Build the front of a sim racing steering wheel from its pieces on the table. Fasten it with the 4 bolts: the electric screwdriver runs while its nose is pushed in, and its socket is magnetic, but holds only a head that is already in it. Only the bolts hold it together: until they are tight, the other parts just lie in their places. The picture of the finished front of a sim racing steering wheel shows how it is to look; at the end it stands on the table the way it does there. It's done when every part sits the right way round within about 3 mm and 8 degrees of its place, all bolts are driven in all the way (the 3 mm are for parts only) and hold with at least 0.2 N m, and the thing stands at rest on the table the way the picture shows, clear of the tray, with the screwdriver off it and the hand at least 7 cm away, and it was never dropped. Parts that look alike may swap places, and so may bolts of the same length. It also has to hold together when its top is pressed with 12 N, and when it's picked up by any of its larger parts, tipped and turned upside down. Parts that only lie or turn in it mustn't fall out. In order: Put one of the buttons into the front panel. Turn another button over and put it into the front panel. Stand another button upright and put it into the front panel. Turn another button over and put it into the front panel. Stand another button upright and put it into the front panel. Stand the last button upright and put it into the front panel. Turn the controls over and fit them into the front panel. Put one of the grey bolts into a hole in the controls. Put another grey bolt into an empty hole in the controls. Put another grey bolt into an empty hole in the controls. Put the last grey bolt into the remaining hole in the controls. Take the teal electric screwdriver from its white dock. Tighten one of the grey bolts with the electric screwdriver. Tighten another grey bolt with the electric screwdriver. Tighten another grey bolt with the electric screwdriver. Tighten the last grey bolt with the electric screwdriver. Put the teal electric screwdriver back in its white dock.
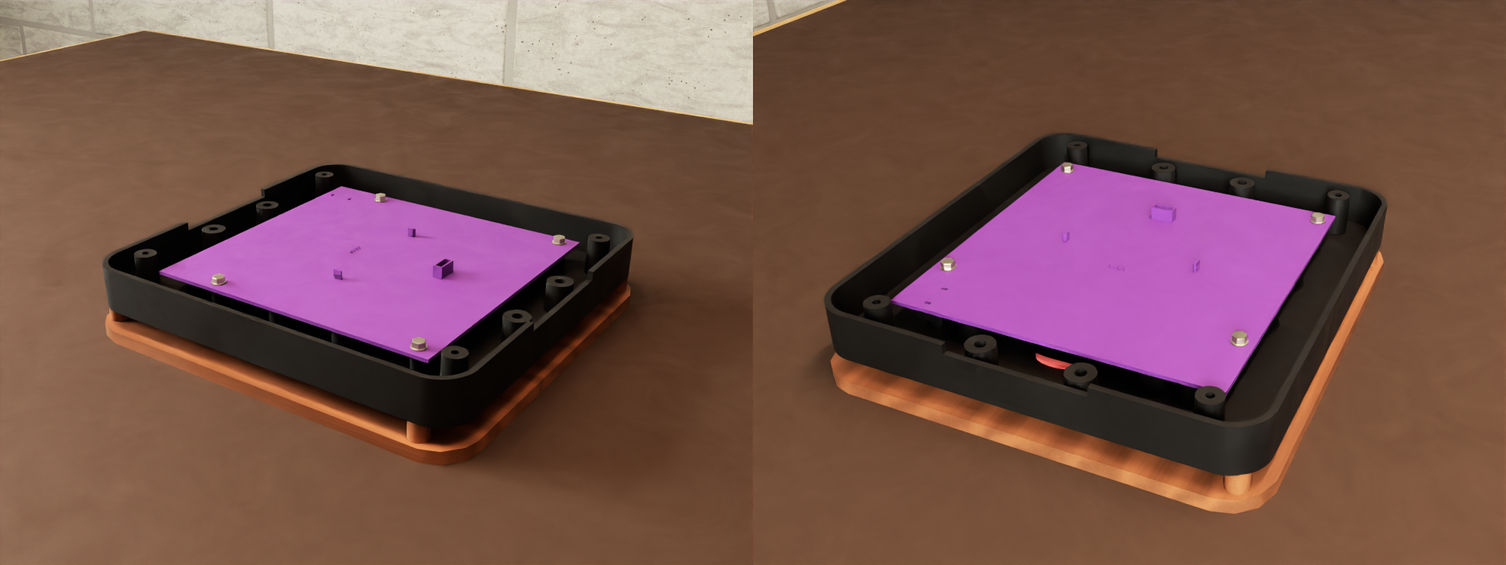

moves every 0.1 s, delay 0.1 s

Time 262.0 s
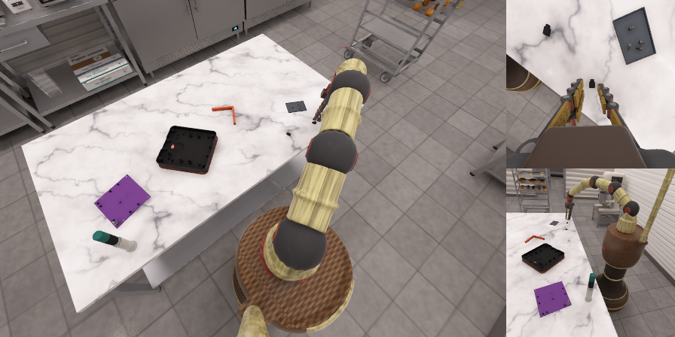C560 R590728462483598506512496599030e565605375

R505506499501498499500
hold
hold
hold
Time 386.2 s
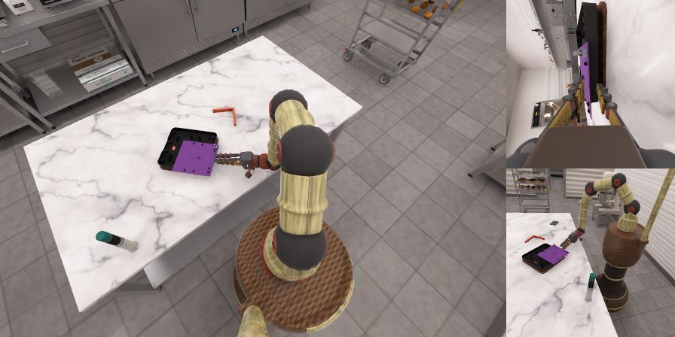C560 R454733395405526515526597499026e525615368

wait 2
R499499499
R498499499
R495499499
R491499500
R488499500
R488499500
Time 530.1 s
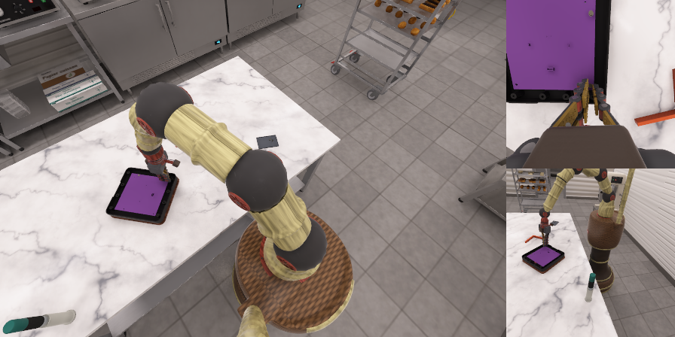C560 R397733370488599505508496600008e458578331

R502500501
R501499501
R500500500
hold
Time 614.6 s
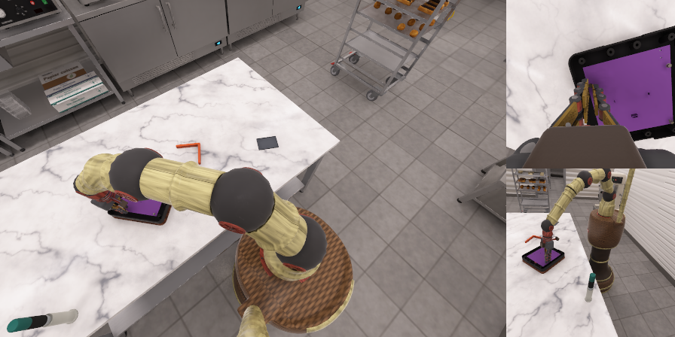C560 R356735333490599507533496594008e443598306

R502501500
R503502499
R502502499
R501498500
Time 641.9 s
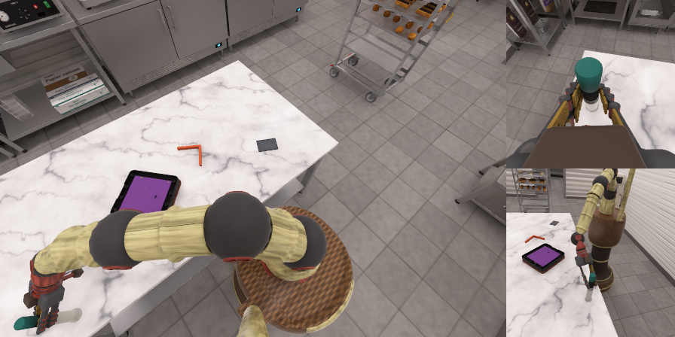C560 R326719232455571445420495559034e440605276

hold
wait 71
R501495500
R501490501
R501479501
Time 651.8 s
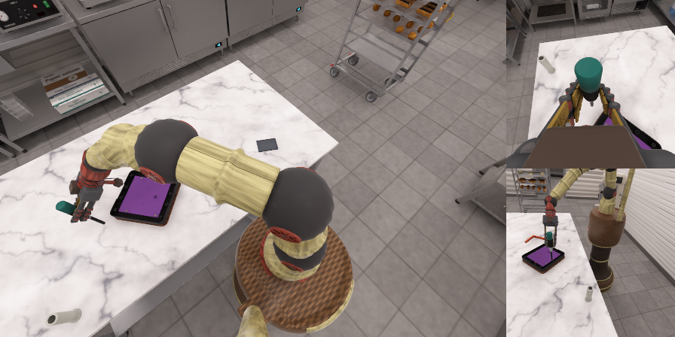C560 R345690316438572468449495586034e466575306

R512525549500508501500
R512527541500507501500
R510526531500505501500
R507520518500503500500
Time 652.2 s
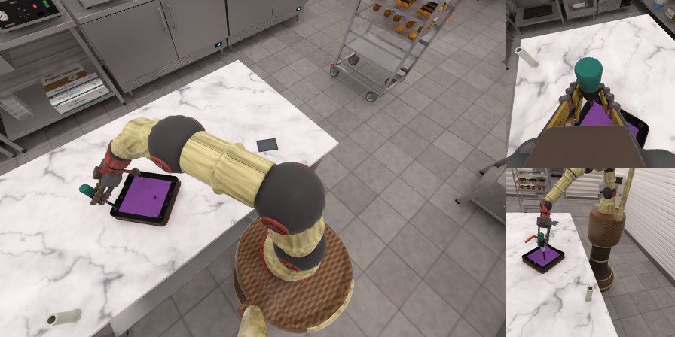C560 R349699333435571473457495590034e466582314

R504511507501502500500
R502503501
hold
R502497499
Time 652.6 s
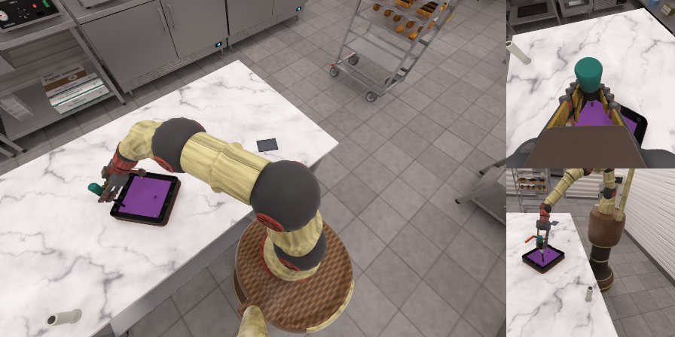C560 R350706338434571476460494591034e466586316

hold
hold
hold
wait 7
R501498498500500499500
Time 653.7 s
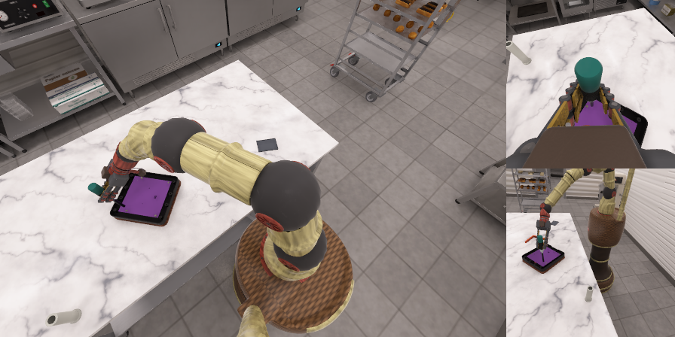C560 R350706338434571476460494591034e466587316

R500498495500500497500
R497499491500500495500
R495499488501500493500
R497502489501500493500
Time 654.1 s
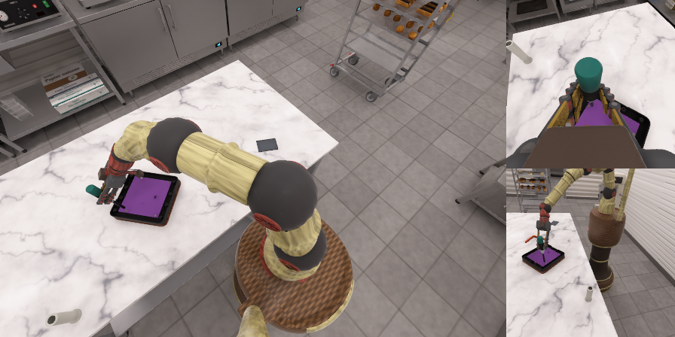C560 R349707335438575476460496591034e464586316

R499503494501500495500
R502504498
R503503500
R504502500
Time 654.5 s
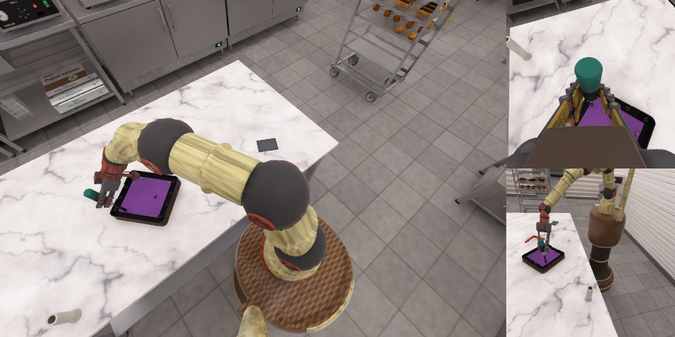C560 R348709333443579477459498591034e460585315

R503501499
R501499500
hold
hold
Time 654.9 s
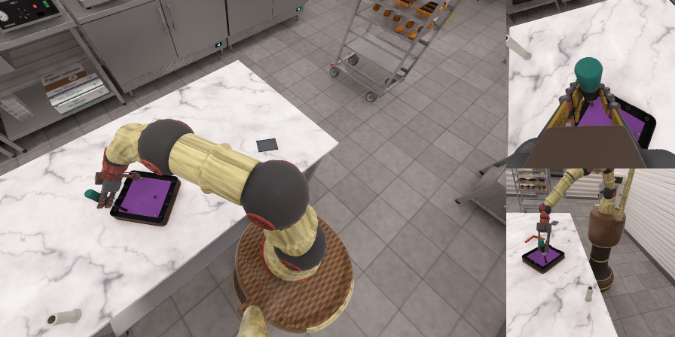C560 R348710333443579476459498591034e460586315

hold
hold
R502500499
R504500499500500502500
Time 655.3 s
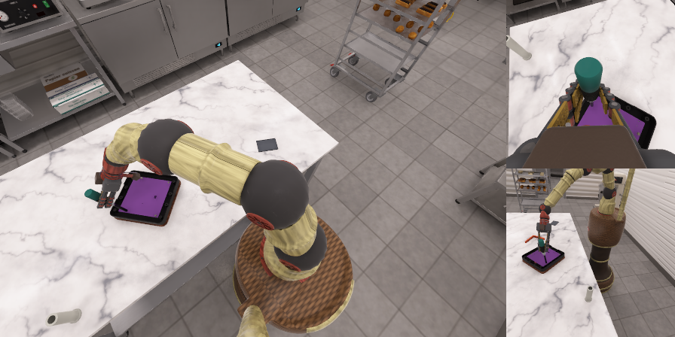C560 R348710333443579476459498591034e460586315

R506500500499500504500
R509500500499500506500
R511501500499500507500
R511501500499500507500
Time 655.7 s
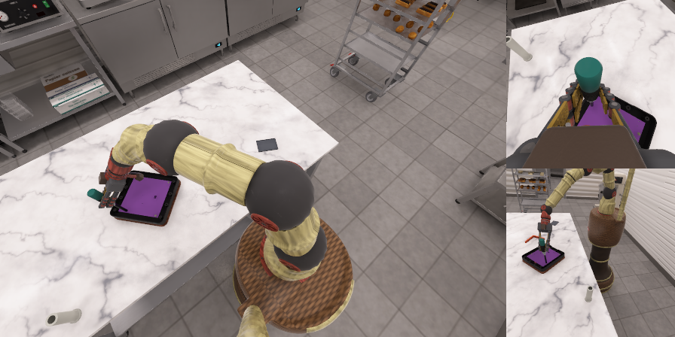C560 R350710333439575476460497592034e462586315

R510501500499500506500
R507501500500500504500
hold
R501502499
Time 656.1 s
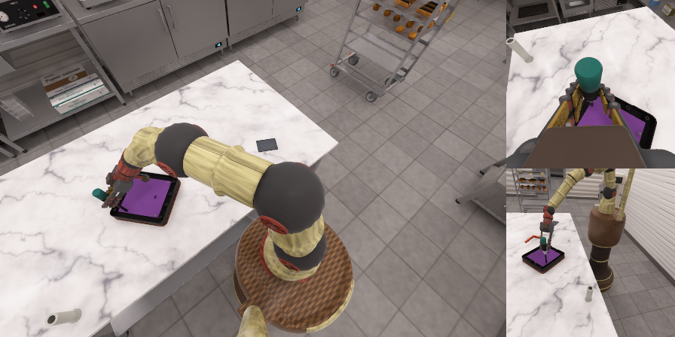C560 R352710334433570476460494592034e466588315

R501502499
hold
R502501499500500501500
hold
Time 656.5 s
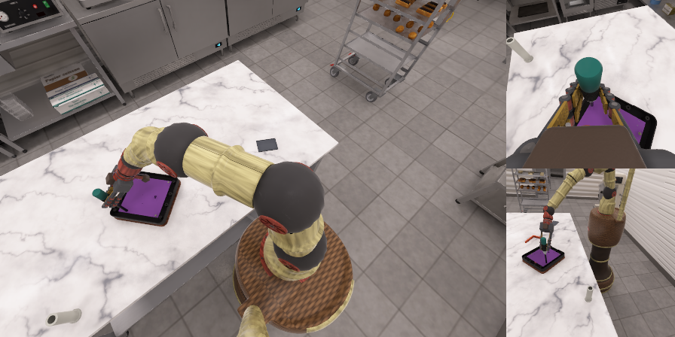C560 R352710334434571476460494592034e466588315

hold
R502502499
R502502499
hold
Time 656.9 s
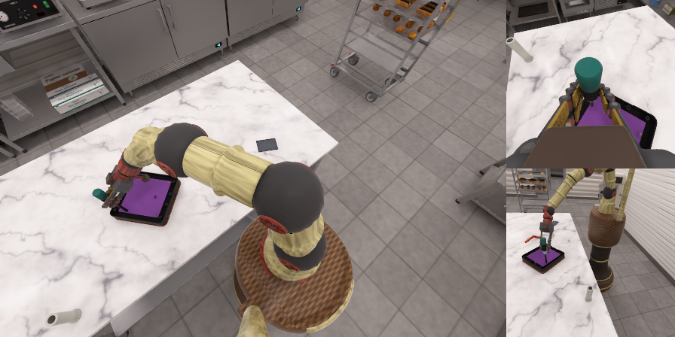C560 R352711334434571476460494592034e466588315

hold
hold
R502502499
hold
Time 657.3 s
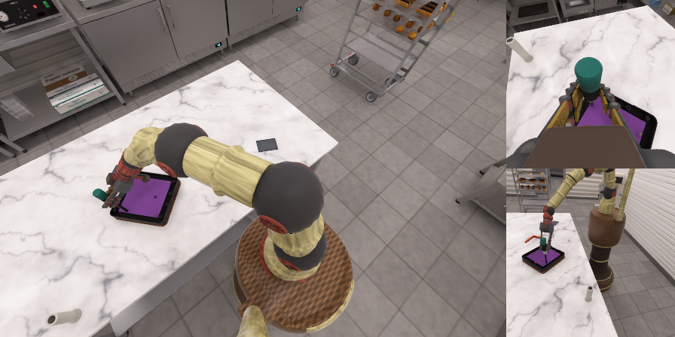C560 R352711334434571475460495592034e466589315

hold
hold
R501502499
hold
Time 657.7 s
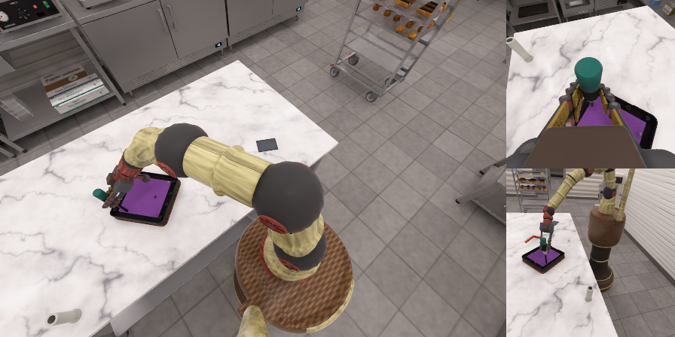C560 R352711334434571475460494592034e466589315

hold
hold
R502502499
hold
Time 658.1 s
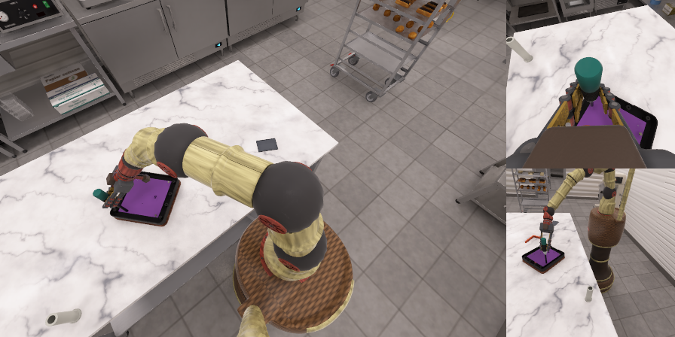C560 R352711334434571475460494591034e466589315

hold
hold
R502502499
hold
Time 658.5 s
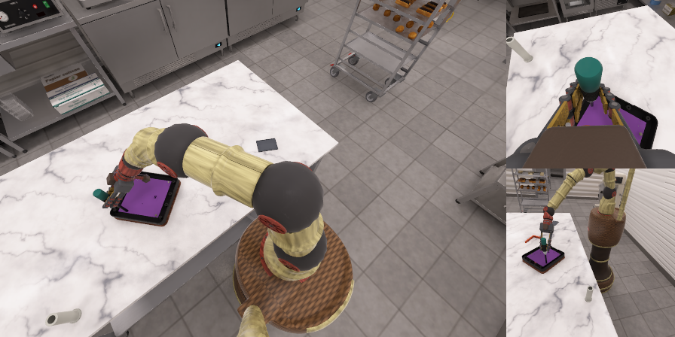C560 R352711334434571475460494592034e466589315

hold
hold
hold
hold
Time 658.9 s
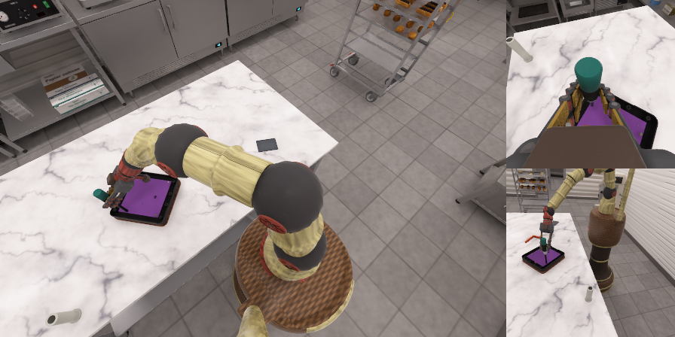C560 R352711334434571475460495592034e466589315

Re505516496
R502499499
R502497498
R502493498
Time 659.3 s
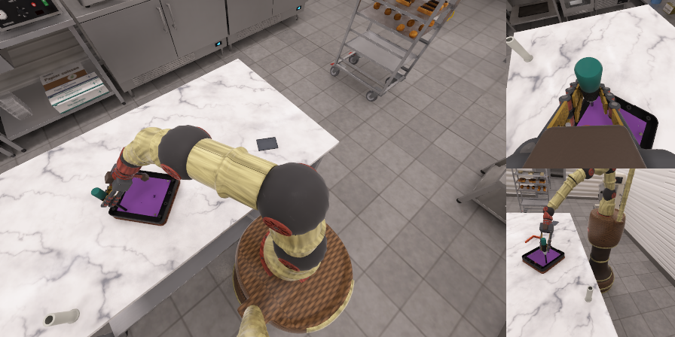C560 R353708334434571475460494592034e468589314

R501492498
R501489499
R502486499
R502488499
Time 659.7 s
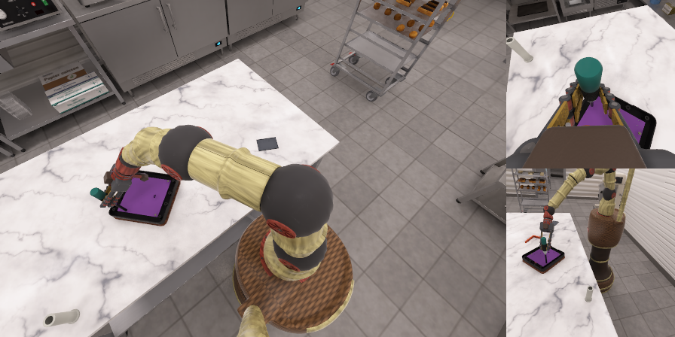C560 R353706333434571476460494592034e470588313

hold
hold
hold
hold
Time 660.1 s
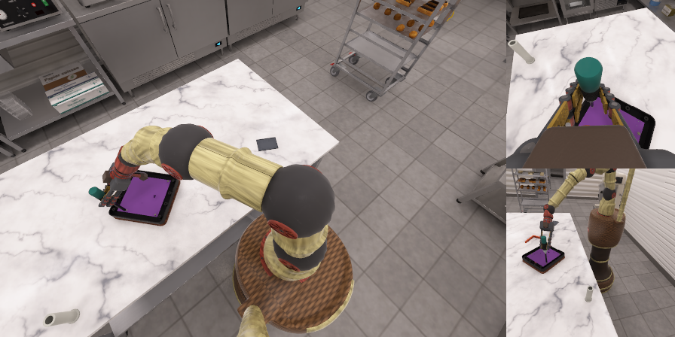C560 R353705333434571476460494592034e470587313

hold
hold
hold
hold
hold
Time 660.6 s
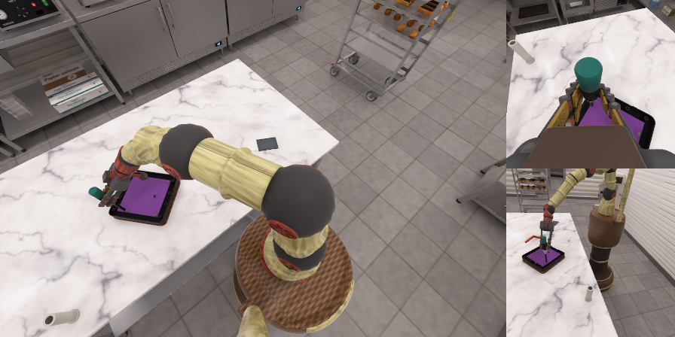C560 R353705333434571476460494592034e470587313

hold
hold
hold
hold
R502497500
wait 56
R502496500
R503493501
R506488504500501500500
R512479508500502500500
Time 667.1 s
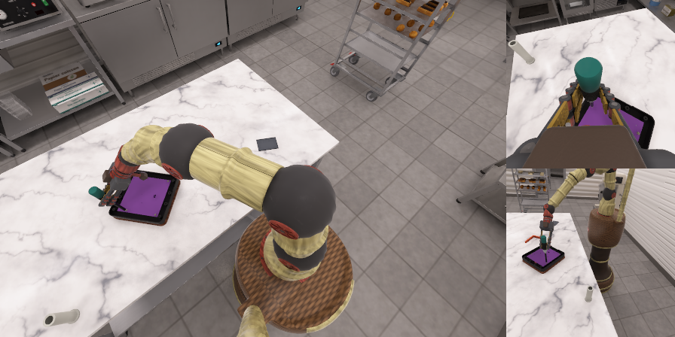C560 R353704333434571476460494592034e470586313

R520473515500503500500
R529471524500505500500
R537475532500507499500
R542481537500507499500
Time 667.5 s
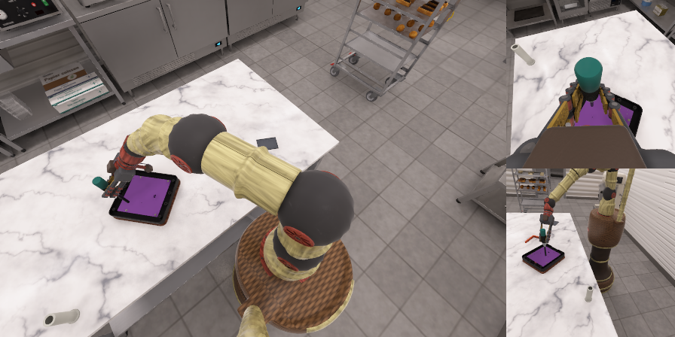C560 R360696339433571479465494593034e477579313

R544488538500507499500
R543495539500507500500
R541501539500507500500
R540511539500508500500
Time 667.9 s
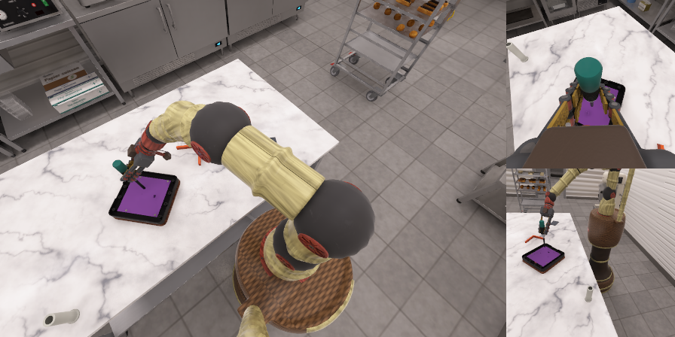C560 R377691356431571487475494597034e487574314

R537519534500507500500
R531524527500506500500
R522521518500504500500
R512515509
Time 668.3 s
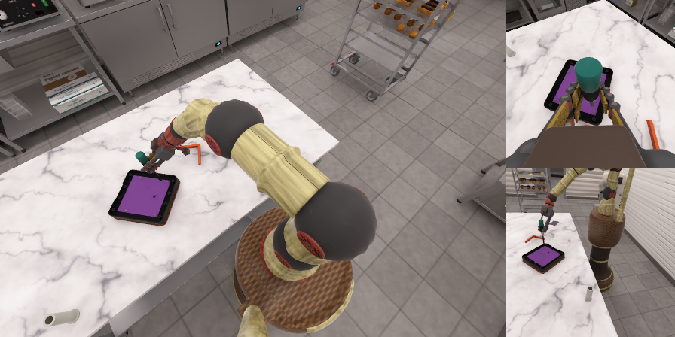C560 R390699369430571492484495599034e492577318

R505507502
R502501500
hold
hold
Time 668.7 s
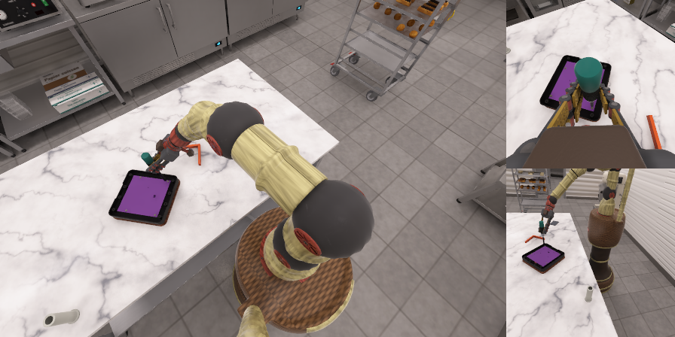C560 R392703370430571493485495599034e492580320

hold
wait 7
R503498499501501501500
R506499498502501502500
R509500496503500503500
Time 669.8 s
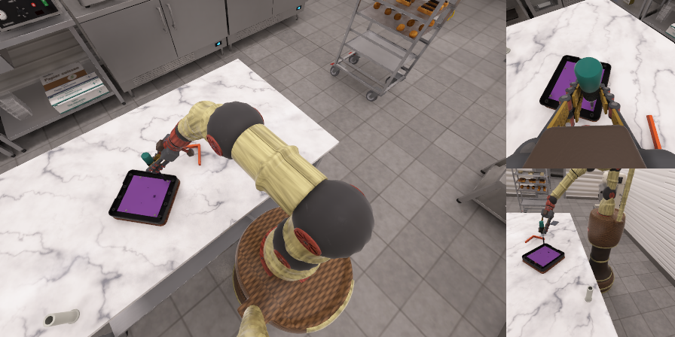C560 R392703370430571494485494599034e493580320

R511501496503500504500e505503498
R510503496503500504500
R508504497e499502503
R504504498501500501500
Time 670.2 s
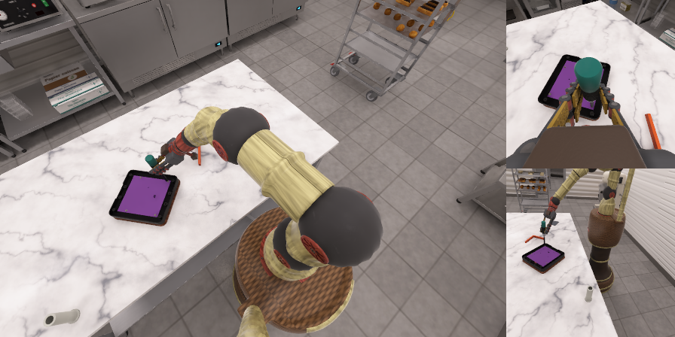C560 R395705369426568497486489598034e495581318

R501503500e493500508
R501503500
R502501501e493498508
R502501500
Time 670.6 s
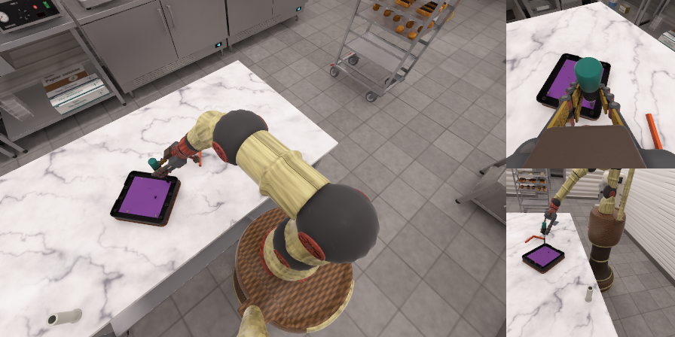C560 R395710369426567497486489598034e494584319

hold
hold
hold
hold
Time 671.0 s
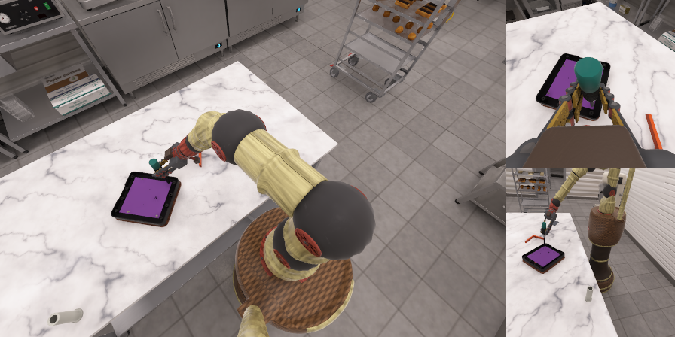C560 R395711369425567497486488598034e493585320

hold
R501501500
R500501501499500498500
R499501503498500498500
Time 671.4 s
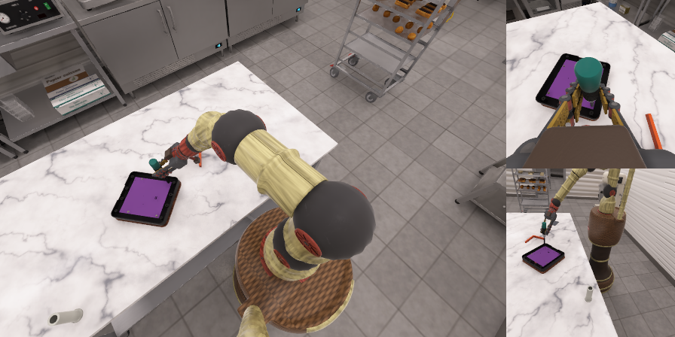C560 R395711369425567497486489598034e493585320

R498501503498500497500
R498502503498500497500
R498501502498500497500
R499500502499500498500
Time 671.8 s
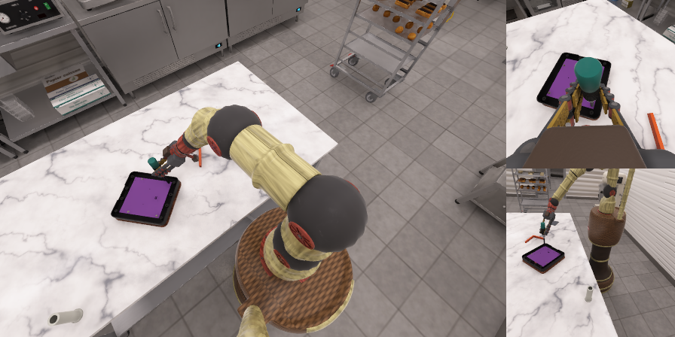C560 R394712370428569495485492599034e491584323

R500501500
hold
hold
hold
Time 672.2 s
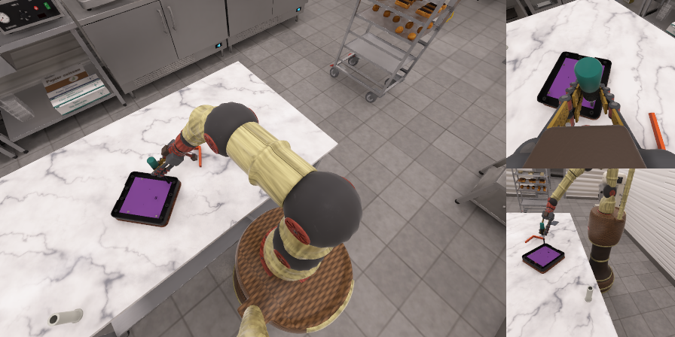C560 R393712371430571493485494599034e490584324

R501502500
hold
hold
hold
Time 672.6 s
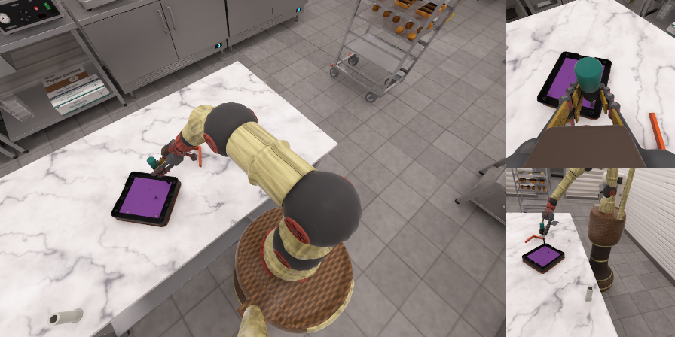C560 R393712371430571493485495599034e489584324

hold
R502501500
hold
hold
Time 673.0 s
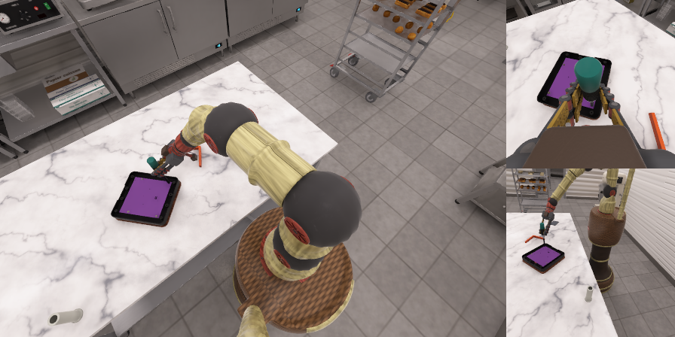C560 R393713371430571493485495599034e489584324

hold
R501501500
hold
hold
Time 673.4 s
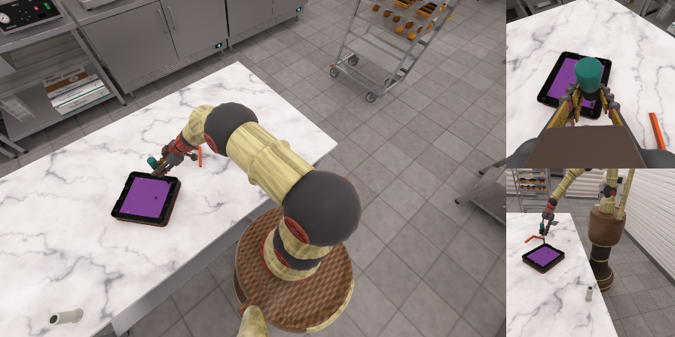C560 R393713371430571493485495599034e489584325

R502501499
hold
hold
hold
